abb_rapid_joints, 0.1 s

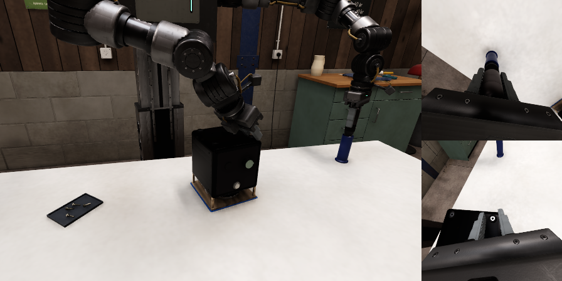R joints 72 4 -98 70 -42 17 -132, 496 120 203, -22 67 -71, 95 31 0, 28. L joints 84 66 -118 77 -56 4 -58, 448 595 161, 0 0 -100, 31 -95 0, 35. Torso joints 880. Base. Camera 1010 -241 447, -83 38 -40, 41 91 2
T_ROB_R: MoveAbsJ [71.7,4.5,-98.2,69.9,-42.0,17.5,-132.3], vmax, fine, tool0;
T_ROB_R: g_MoveTo 27.8;
T_ROB_L: MoveAbsJ [84.1,65.7,-118.4,77.3,-56.3,4.4,-58.3], vmax, fine, tool0;
T_ROB_L: g_MoveTo 35.4;
Set_torso [879.7];
Set_base [0.0,0.0,0.0];

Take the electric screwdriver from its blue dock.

T_ROB_R: MoveAbsJ [72.4,4.9,-97.7,71.2,-42.4,17.1,-131.5], vmax, fine, tool0;
T_ROB_R: g_MoveTo 23.8;
T_ROB_L: MoveAbsJ [85.2,66.2,-118.2,78.2,-57.6,4.2,-58.2], vmax, fine, tool0;
T_ROB_L: g_MoveTo 0.2;
Set_base [-0.1,0.0,0.0];
